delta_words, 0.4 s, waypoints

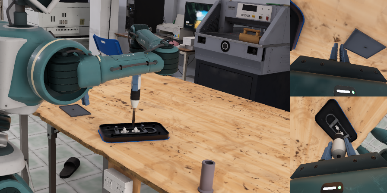R -10 392 1466, 0 100 1, -15 1 -99, 37. L -226 521 1628, 22 97 7, -72 11 69, 8. Base. Camera 592, 2 28 96, 100 -6 0

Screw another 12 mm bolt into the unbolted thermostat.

R up 1 close 37 L left 34 away 42 tipnear 3 ccw 38 tipleft 5 open 1 B500500500
